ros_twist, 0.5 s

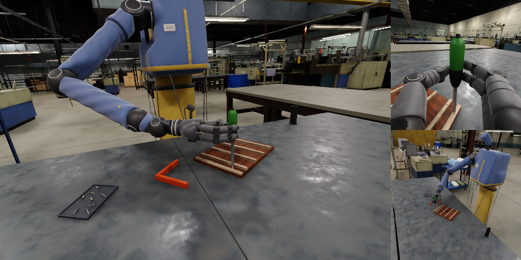R 813 -5 171, 49 87 -3, 87 -49 -2, 21, tips 0 -22 176, 15 21 178, -15 22 177. Base. Camera 1343 -292 374, -91 27 -31, 30 95 -6

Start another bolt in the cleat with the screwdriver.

twist: {linear: {x: 0.000, y: 0.000, z: 0.000}, angular: {x: 0.00, y: 0.00, z: 0.00}}
gripper: {position: 0.006}
thumb: {thumb_x: 0.000, thumb_y: 0.000, thumb_z: 0.000}
index: {index_x: 0.000, index_y: 0.000, index_z: 0.000}
middle: {middle_x: 0.000, middle_y: 0.000, middle_z: 0.000}
cmd_vel: {linear: {x: 0.000, y: 0.000}, angular: {z: 0.000}}
